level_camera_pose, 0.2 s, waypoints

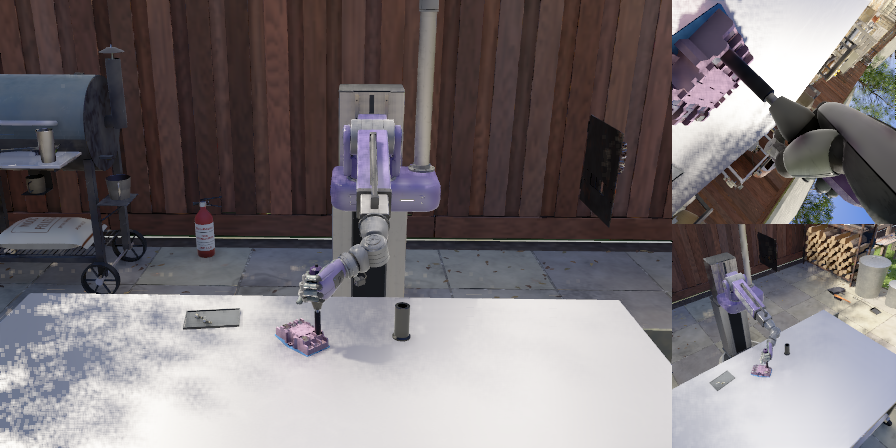R -106 730 1487, -98 15 15, -10 29 -95, 0, tips 36 65 102, 19 31 76, 6 29 74, -8 25 70, -21 27 71. Base. Camera 877, 0 35 94, 100 0 0
R474682622402515515490529405000t500500500i500500500m500500500r500500500l500500500 B500500500

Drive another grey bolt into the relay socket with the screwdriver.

R474683622402514515489529405000t497509495i501500478m501500496r500502481l504501479
